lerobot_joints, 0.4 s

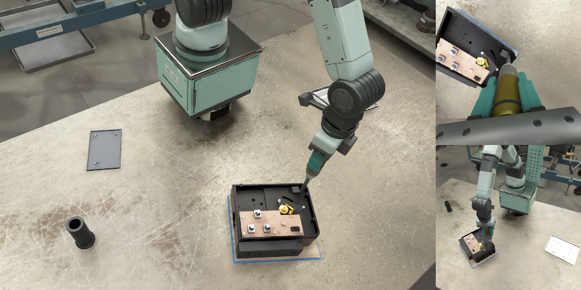R joints 3 34 5 106 -1 41 -12, 472 -10 220, 0 4 -100, -25 97 4, 33. Camera 662 -489 829, -46 40 -80, 57 82 8
{"j1.pos": 2.7, "j2.pos": 33.7, "j3.pos": 5.2, "j4.pos": 105.6, "j5.pos": -0.6, "j6.pos": 41.2, "j7.pos": -12.1, "grip.pos": 35}

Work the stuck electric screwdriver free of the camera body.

{"j1.pos": 2.3, "j2.pos": 33.7, "j3.pos": 4.9, "j4.pos": 105.2, "j5.pos": -1.0, "j6.pos": 42.1, "j7.pos": -11.7, "grip.pos": 25}
